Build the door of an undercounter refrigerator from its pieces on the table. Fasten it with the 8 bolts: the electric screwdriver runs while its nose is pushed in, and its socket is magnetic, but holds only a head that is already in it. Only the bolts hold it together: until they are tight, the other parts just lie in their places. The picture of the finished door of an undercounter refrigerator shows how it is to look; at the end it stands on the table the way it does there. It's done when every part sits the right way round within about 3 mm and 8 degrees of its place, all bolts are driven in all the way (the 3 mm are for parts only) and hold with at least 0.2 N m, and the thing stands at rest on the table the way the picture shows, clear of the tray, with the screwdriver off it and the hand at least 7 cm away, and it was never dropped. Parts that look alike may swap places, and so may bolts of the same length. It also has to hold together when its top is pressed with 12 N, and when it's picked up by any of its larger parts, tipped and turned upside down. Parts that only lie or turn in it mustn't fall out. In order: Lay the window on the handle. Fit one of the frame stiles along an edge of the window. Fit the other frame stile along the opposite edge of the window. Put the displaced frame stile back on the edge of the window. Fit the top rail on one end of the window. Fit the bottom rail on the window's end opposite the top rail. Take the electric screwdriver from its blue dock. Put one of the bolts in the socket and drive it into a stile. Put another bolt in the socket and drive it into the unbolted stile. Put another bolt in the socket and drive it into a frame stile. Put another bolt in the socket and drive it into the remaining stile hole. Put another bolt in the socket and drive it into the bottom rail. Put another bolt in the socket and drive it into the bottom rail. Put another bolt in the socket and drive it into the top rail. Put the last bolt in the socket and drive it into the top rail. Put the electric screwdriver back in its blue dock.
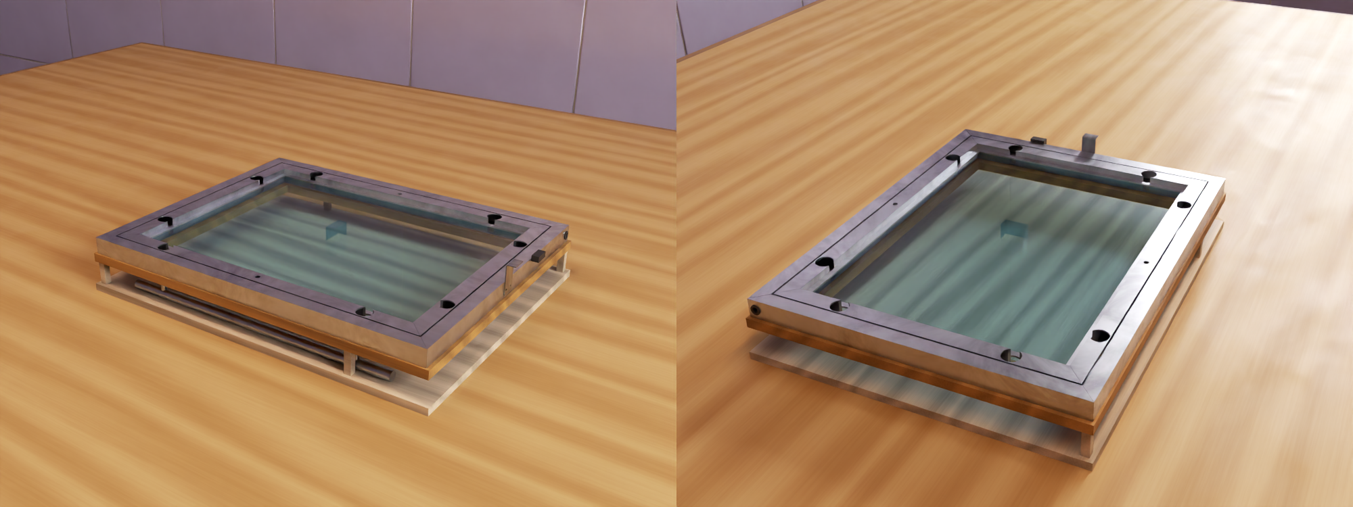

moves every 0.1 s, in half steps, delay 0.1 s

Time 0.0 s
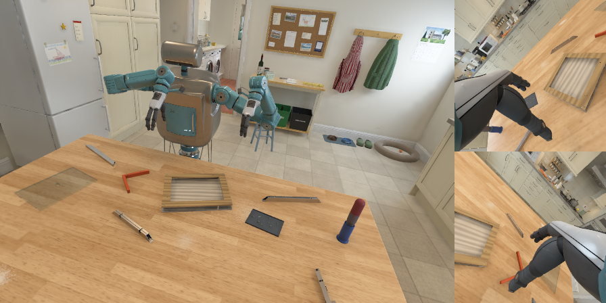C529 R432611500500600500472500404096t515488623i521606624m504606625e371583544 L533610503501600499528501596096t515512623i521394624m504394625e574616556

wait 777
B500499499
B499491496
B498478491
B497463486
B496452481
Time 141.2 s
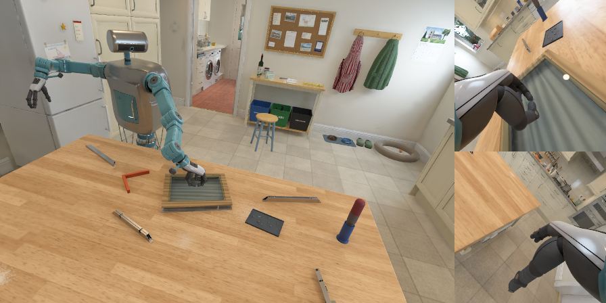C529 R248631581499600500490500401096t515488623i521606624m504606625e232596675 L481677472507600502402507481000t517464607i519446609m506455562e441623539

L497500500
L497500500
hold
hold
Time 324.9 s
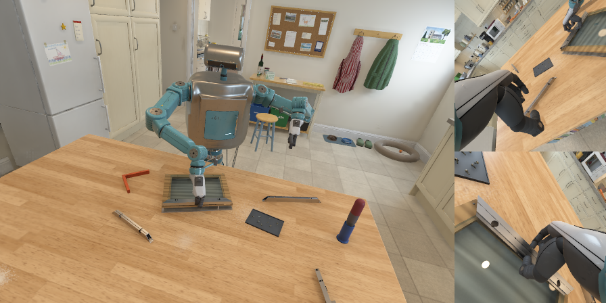C529 R486677446493598516516517403010t517529607i518563608m506545563e428609506 L593632509501600499519501598028t516483607i516424608m507456574e633613587

R501496496498500500500
R501494496496500499500
R501492496494498499500
R499492494491498498500
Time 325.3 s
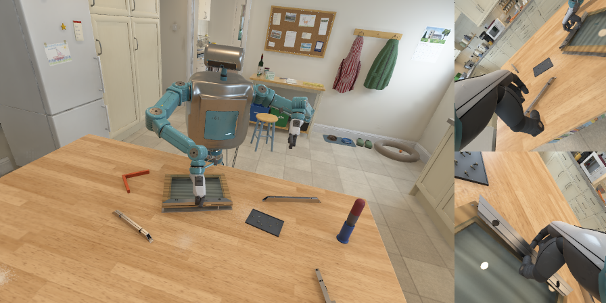C529 R486676445493599513517514402010t517529607i518563609m506545563e428608506 L593632509501600499519501598028t516483607i516424608m507456574e633613587

R500492492489498498500
R501490494489500498500
R502486498492500500500
R500484500494500499500
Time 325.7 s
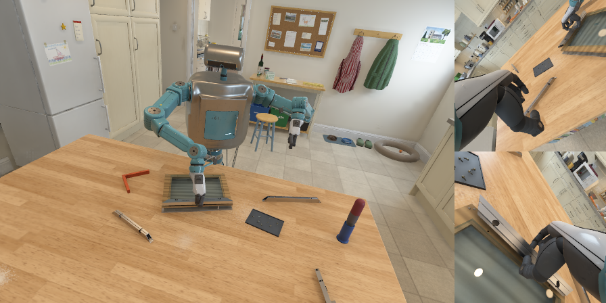C529 R486674443494600506517507402010t517529607i518563609m506545563e426608506 L593632509501600499519501598028t516483607i516424608m507456574e633613587

R500488500496500499500
R500492500496500499500
hold
hold
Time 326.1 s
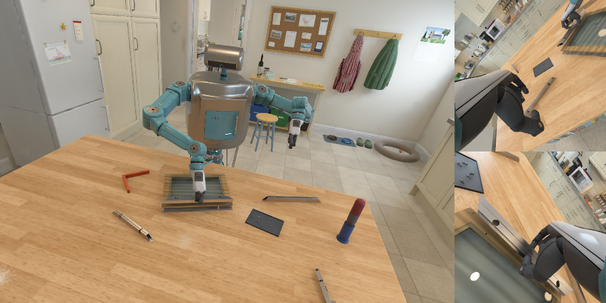C529 R486672443495600503517504402010t517529607i518563609m506545563e424607507 L593632509501600499519501598028t516483607i516424608m507456574e633613587

hold
hold
hold
hold
hold
hold
hold
hold
hold
hold
hold
hold
hold
hold
hold
hold
hold
hold
hold
Rt499506495
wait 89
Ri502488494
hold
hold
hold
hold
hold
hold
hold
hold
hold
hold
hold
hold
hold
hold
hold
hold
hold
hold
hold
hold
hold
hold
hold
hold
hold
hold
hold
hold
hold
hold
hold
hold
hold
hold
hold
hold
hold
hold
hold
hold
hold
Rt498506496
hold
hold
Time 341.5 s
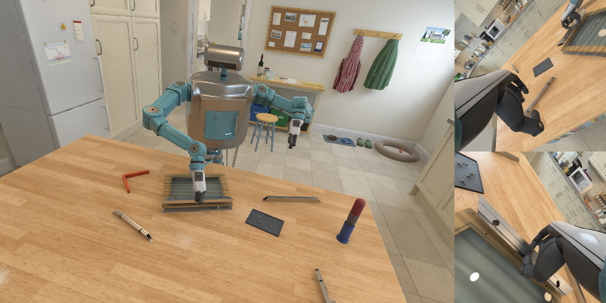C529 R486672443495600503517504402010t517529607i518563609m506545563e424607507 L593632509501600499519501598028t516483607i516424608m507456574e633613587

hold
hold
hold
hold
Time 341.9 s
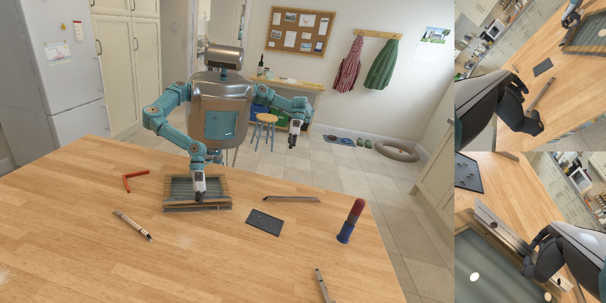C529 R486672443495600503517504402010t516529607i518563609m506545563e424607507 L593632509501600499519501598028t516483607i516424608m507456574e633613587

Rt500506495
hold
hold
hold
R500502500
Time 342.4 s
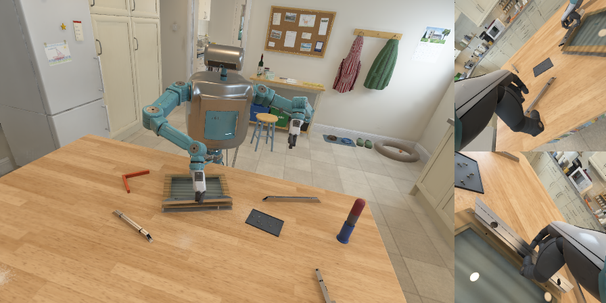C529 R486672443495600503517504402010t516529607i518563609m506545563e424607507 L593632509501600499519501598028t516483607i516424608m507456574e633613587

R500508500498498502500
R500514500
R500518502498498500500
R500516502498498500500
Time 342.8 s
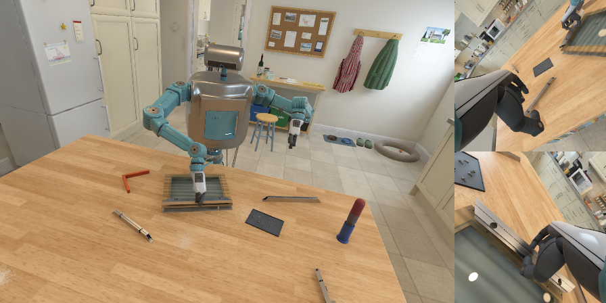C529 R486675443494600502519503402010t516529607i518563609m506545563e425608507 L593632509501600499519501598028t516483607i516424608m507456574e633613587

R499512504500496500500
R501506506502494502500
R499502506504494501500
R501500506509494502500
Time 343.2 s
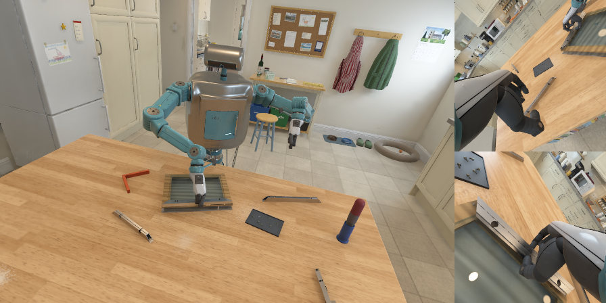C529 R486676445493600504522506403010t517529607i518563609m506545563e425609507 L593632509501600499519501598028t516483607i516424608m507456574e633613587

R498500502513498501500
R500502502515498503500t499506496
R500504502513500503500
R502504502509500502500
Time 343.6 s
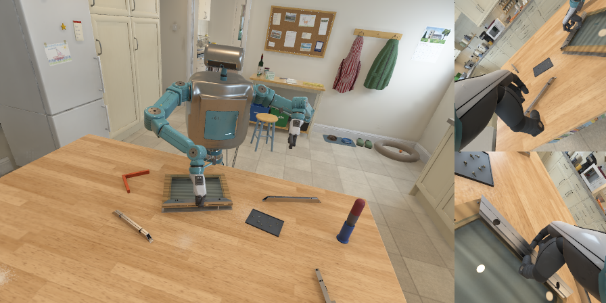C529 R486677445491599513523515404010t518529607i518563609m506545563e427608506 L593632509501600499519501598028t516483607i516424608m507456574e633613587

hold
R500502502502500500500
R500504502
R498504502
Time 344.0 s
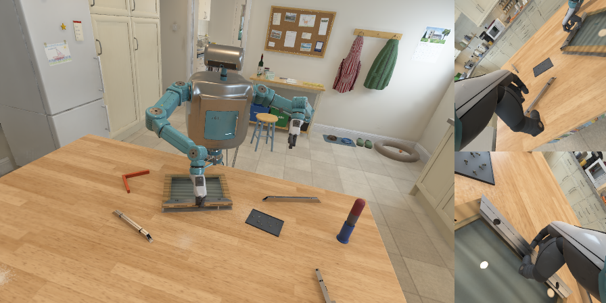C529 R486677445491598515522516404010t518529607i518563609m506545563e428608506 L593632509501600499519501598028t516483607i516424608m507456574e633613587

R498504502500502500500
hold
R499504504
hold
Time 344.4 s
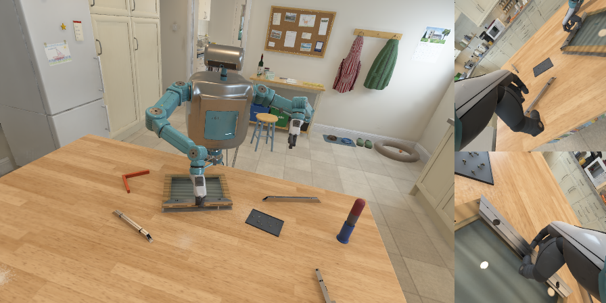C529 R486677446491599515521516404010t518529607i518563609m506545563e428608506 L593632509501600499519501598028t516483607i516424608m507456574e633613587

hold
hold
Rt498506496
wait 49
R498506502
R498506500t497506496
hold
hold
hold
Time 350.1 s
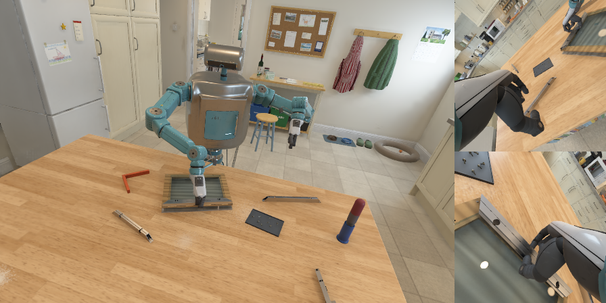C529 R486677446491599515521516404010t517529607i518563609m506545563e428608506 L593632509501600499519501598028t516483607i516424608m507456574e633613587

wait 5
Rt499503499i502493497
Rt500501500i500499500
R498502498t500499500i500501500
Rt500498500i500502500
Rt500497501i500503500
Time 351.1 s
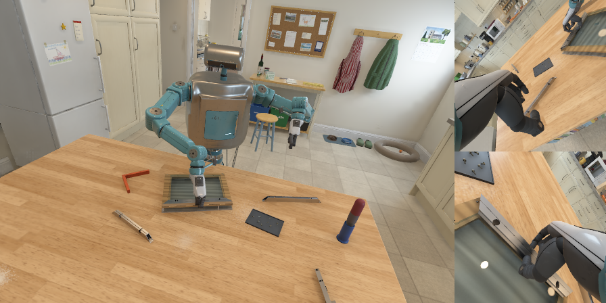C529 R486677446491598515521517404011t518528607i518564609m506545563e428608506 L593632509501600499519501598028t516483607i516424608m507456574e633613587

Rt499496501i499503500
R500500500t499491500i499508500m500499504
R500496500t498490500i499509499m500498507
R500488500t498490500m500498508
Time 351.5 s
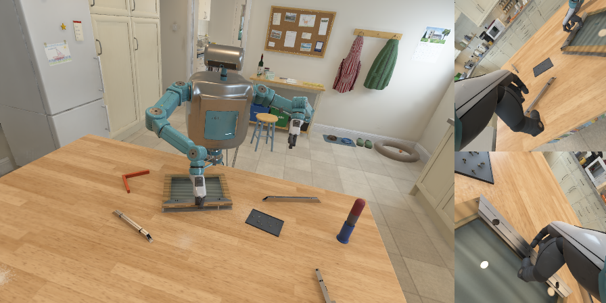C529 R486677446491598515522517404022t517520607i517571609m506544566e428608506 L593632509501600499519501598028t516483607i516424608m507456574e633613587

R500476500t500498499m500500506
R500466500t501501499m500501505
R500460498
R502462498t501502500
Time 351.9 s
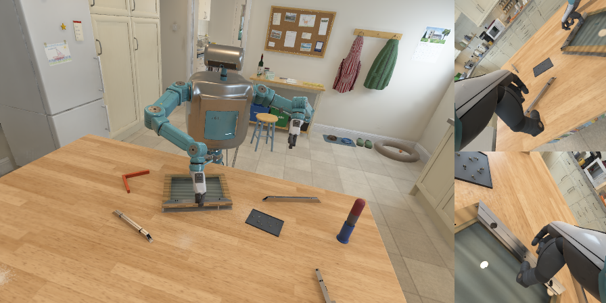C529 R486671445491599515522516404026t517518606i516575608m506544573e427605506 L593632509501600499519501598028t516483607i516424608m507456574e633613587

R502472500t500501500m500500501
R500482500
hold
hold
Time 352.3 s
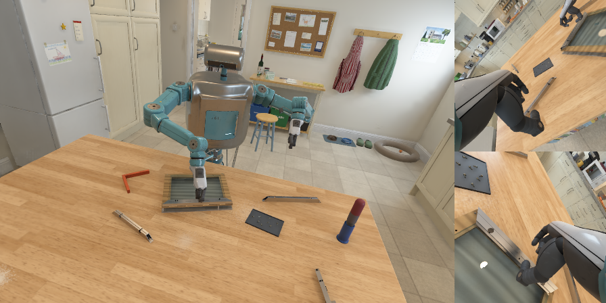C529 R486666445491599515522516404025t517519606i516575608m506544574e426603506 L593632509501600499519501598028t516483607i516424608m507456574e633613587

R500500500
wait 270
Rt500501500i500498502
Rt501507497i499492509
Rt502517489i500482516
Rt503521480i501478514
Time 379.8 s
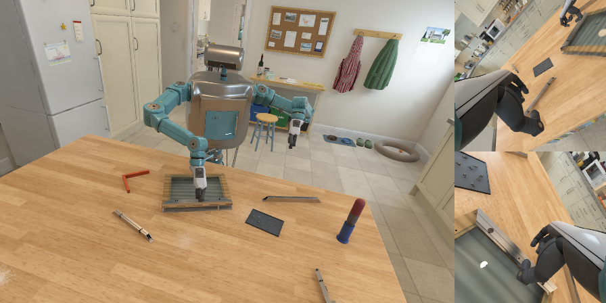C529 R486667445491598515522516404015t517526603i516569618m506544574e426603506 L593632509501600499519501598028t516483607i516424608m507456574e633613587

Rt503517480i501480507
Rt502510484
Ri501493499
Rt501502496
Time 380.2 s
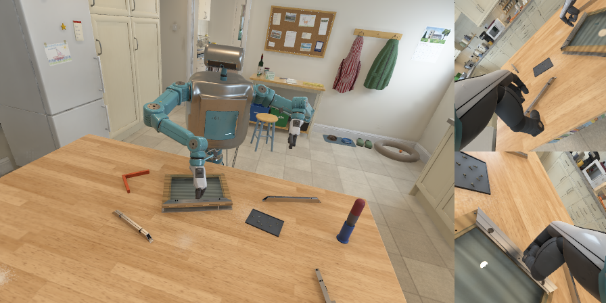C529 R486666445491598515522516404000t520544582i517549625m506544574e426603506 L593632509501600499519501598028t516483607i516424608m507456574e633613587

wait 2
Rt500500499
R502500500
R510500500498502500500
R525502501498502498500
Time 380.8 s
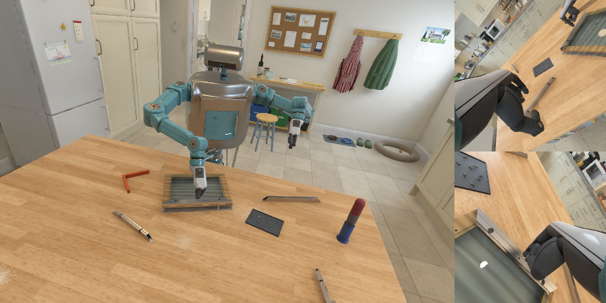C529 R486666445491599515521516404000t521544580i517548625m506544574e427603505 L593632509501600499519501598028t516483607i516424608m507456574e633613587

R545502501495502497500
R563502499491504496500
R579502498489506494500
R588502500486506493500
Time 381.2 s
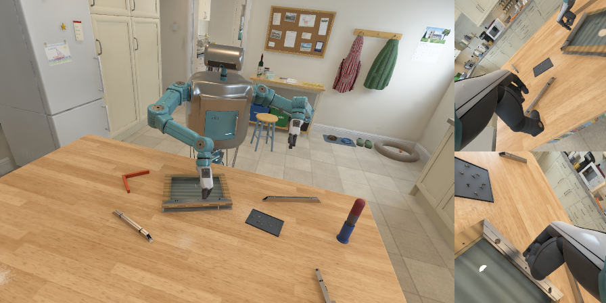C529 R497667445494599510519511402000t521544580i517548625m506544574e436605504 L593632509501600499519501598028t516483607i516424608m507456574e633613587

R584502501486504493500
R571502500489504494500
R551500500
R533500499495502497500
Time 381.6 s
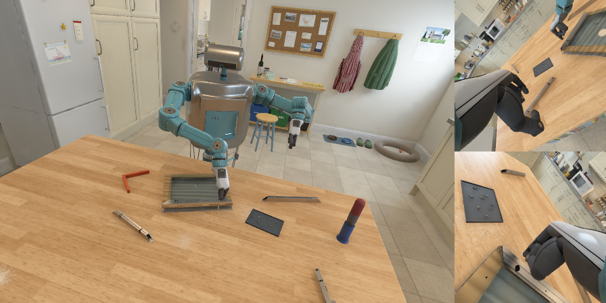C529 R513667445498600502516502401000t521544580i517548625m506544574e447606504 L593632509501600499519501598028t516483607i516424608m507456574e633613587

R516500499
hold
hold
hold
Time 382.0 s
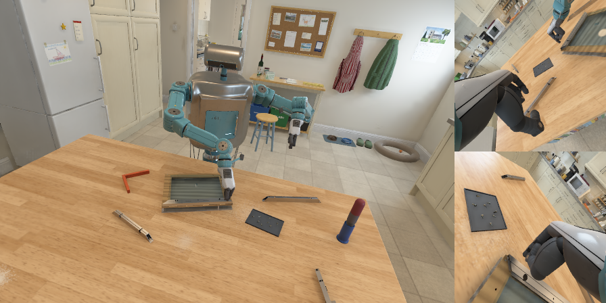C529 R516667445500600501515501401000t521544580i517548625m506544574e449606504 L593632509501600499519501598028t516483607i516424608m507456574e633613587

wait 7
R500506500
R500512500
R500522500
R500528500
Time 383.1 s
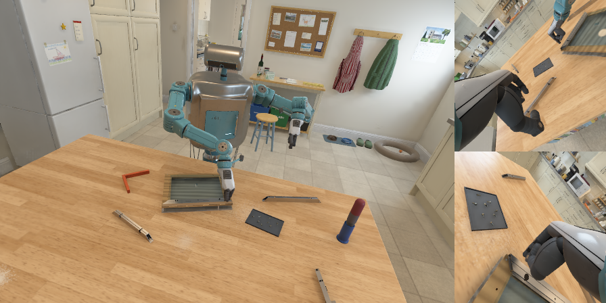C529 R516671445499600501515501401000t521544580i517548625m506544574e449608504 L593632509501600499519501598028t516483607i516424608m507456574e633613587

R500528502
R500522502
R499514504
R499504506
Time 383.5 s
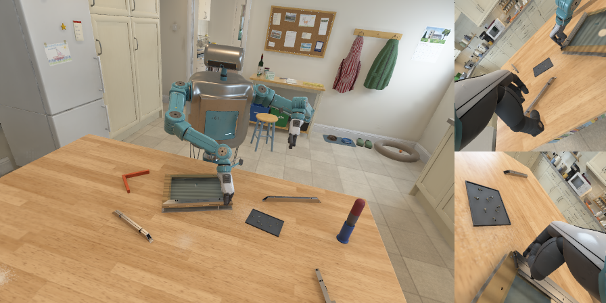C529 R516674445500600501515501401000t521544580i517548625m506544574e450610504 L593632509501600499519501598028t516483607i516424608m507456574e633613587

R499500504
R498500502
hold
R500498498
R501484496
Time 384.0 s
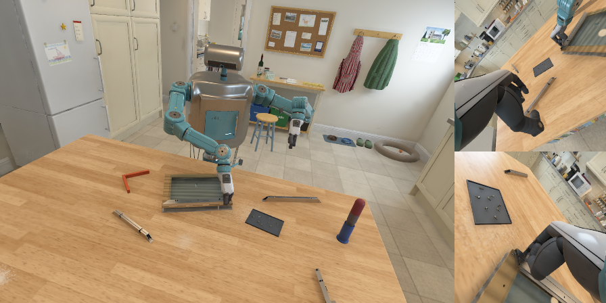C529 R516675446500600501515501401000t521544580i517548625m506544574e449610504 L593632509501600499519501598028t516483607i516424608m507456574e633613587

R503468495
R502464498
R500470500
R498480500
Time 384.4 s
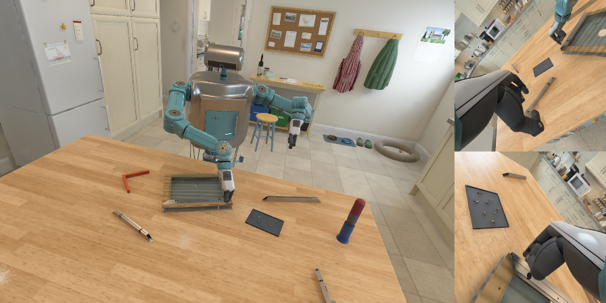C529 R516669445500600500515501401000t521544580i517548625m506544574e448607504 L593632509501600499519501598028t516483607i516424608m507456574e633613587

hold
hold
hold
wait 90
R502506500
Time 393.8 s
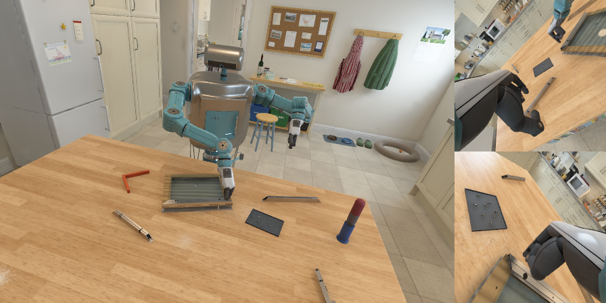C529 R516667445500600501515501401000t521544580i517548625m506544574e448606504 L593632509501600499519501598028t516483607i516424608m507456574e633613587

R502512500
R502522500
R500528498
R500528498
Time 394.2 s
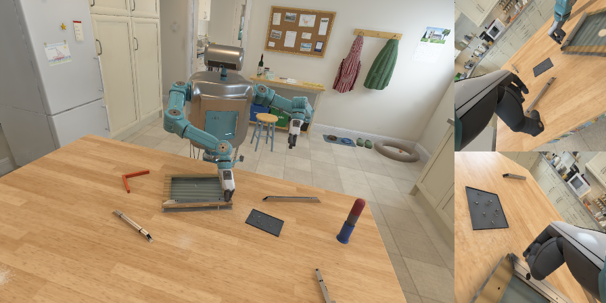C529 R517671445499600501515501401000t521544580i517548625m506544574e449608504 L593632509501600499519501598028t516483607i516424608m507456574e633613587

R500524500498498500500
R498518502
R499510504500500500500
R499502504
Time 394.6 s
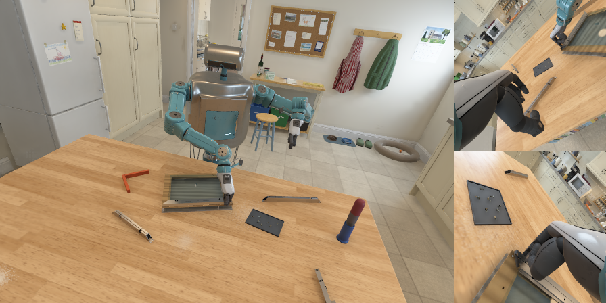C529 R516675445499600500516500401000t521544580i517548625m506544574e449610505 L593632509501600499519501598028t516483607i516424608m507456574e633613587

R499500506
R499500506
R499500504
R499500504
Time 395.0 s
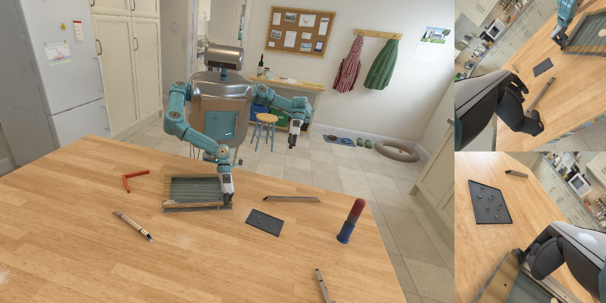C529 R516675446499600500516500401000t521544580i517549625m506544574e449610504 L593632509501600499519501598028t516483607i516424608m507456574e633613587

Ri500499500
hold
R500500500i500498499
R499500496i500497499
R500498492
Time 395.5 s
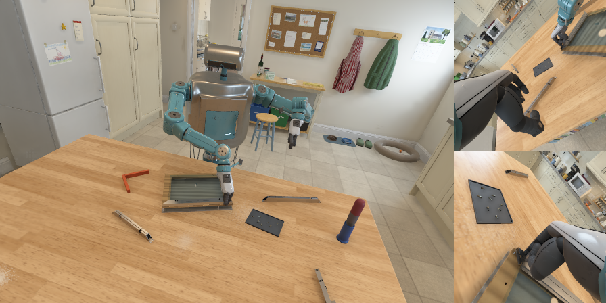C529 R516675446499600500516500401000t521544580i517549625m506544574e449610504 L593632509501600499519501598028t516483607i516424608m507456574e633613587

R500484492i500499500
R499468496i500499500
R500464498
R500470500
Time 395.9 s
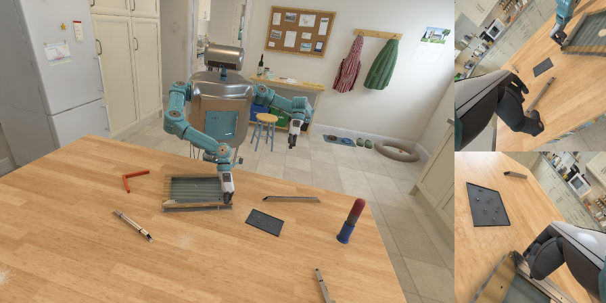C529 R516671445499600500516500401000t521544580i517547624m506544574e448608504 L593632509501600499519501598028t516483607i516424608m507456574e633613587

R502480500i500501500
hold
hold
hold
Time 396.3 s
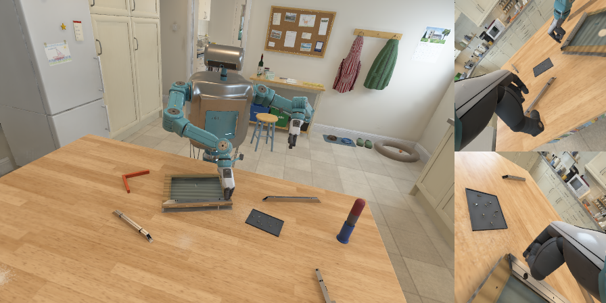C529 R516667445499600500516500401000t521544580i517548624m506544574e448606504 L593632509501600499519501598028t516483607i516424608m507456574e633613587

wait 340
Lt500499500i500501501
Lt500494498i500506508
Lt501483490i500518516
Lt503477480i501523515
Lt504479477i501521508
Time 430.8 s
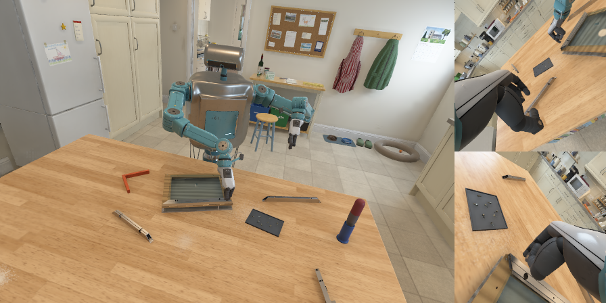C529 R516667445499600500516500401000t521544580i517548624m506544574e448606504 L593632509501600499519501598007t517468598i516436624m507456574e633613587

Lt503489485i501514501
Lt502496492
Lt501499496i501504499
Lt501499497i501503499
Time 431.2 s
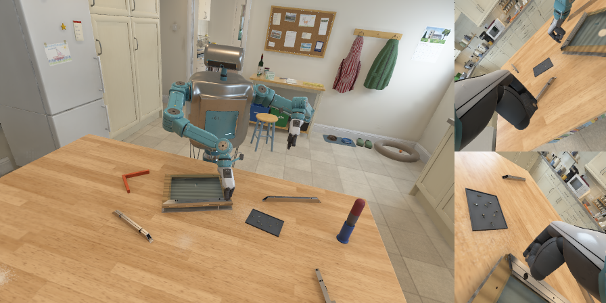C529 R516667445499600500516500401000t521544580i517548624m506544574e448606504 L593632509501600499519501598000t520457583i517450625m507456574e633613587

hold
Li500501500
hold
hold
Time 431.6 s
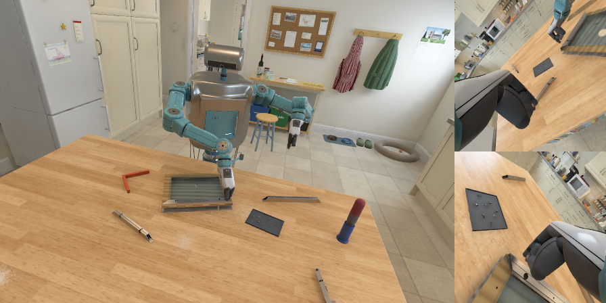C529 R516667445499600500516500401000t521544580i517548624m506544574e448606504 L593632509501600499519501598000t521456580i517452625m507456574e633613587

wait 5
R500498500
R500490500
R498482500502502498500
R494476499503508493500
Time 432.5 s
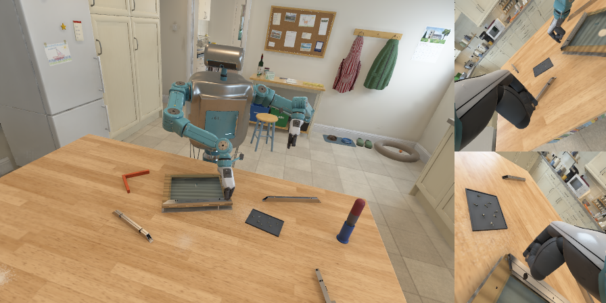C529 R516666445500600500516500401000t521544580i517548624m506544574e448605504 L593632509501600499519501598000t521456580i517453624m507456574e633613587

R489474498502514491500
R487478497503520487500
R485486497507524482500
R481494498508526480500
